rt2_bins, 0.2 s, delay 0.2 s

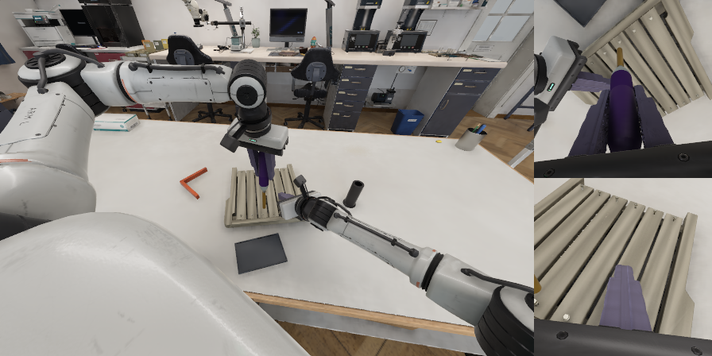R 525 289 804, 40 71 -58, 87 -49 0, 0. L 440 301 970, 24 7 -97, -27 96 0, 30. Base. Head 38 42. Camera 134 51 1307, 58 46 -67, 62 -78 0

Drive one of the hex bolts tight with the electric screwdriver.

0 128 128 128 128 128 128 253 128 128 128 128 128 128 215 128 128 128 128 128
